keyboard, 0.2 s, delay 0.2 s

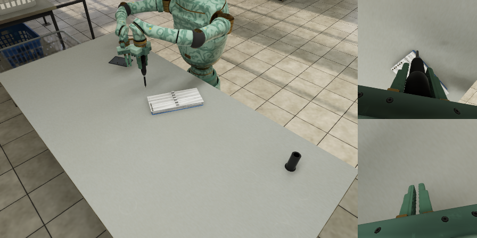R -332 878 1414, 12 93 -34, -95 2 -30, 8. L -203 738 1184, 0 100 0, 60 0 80, 34. Base. Camera 965, -1 70 72, 100 1 0

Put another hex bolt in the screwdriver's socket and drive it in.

R> a14 f5 w27 i7 e13 L> d11 f10 s29 x10
